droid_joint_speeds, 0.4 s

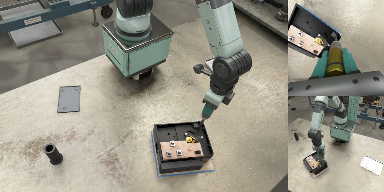R joints 10 34 11 103 1 44 -20, 477 -21 227, -2 12 -99, -31 94 12, 33. Camera 662 -489 829, -46 40 -80, 57 82 8

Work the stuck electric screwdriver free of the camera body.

[0.00, -0.01, 0.00, 0.00, 0.00, 0.01, 0.00, 1.00]
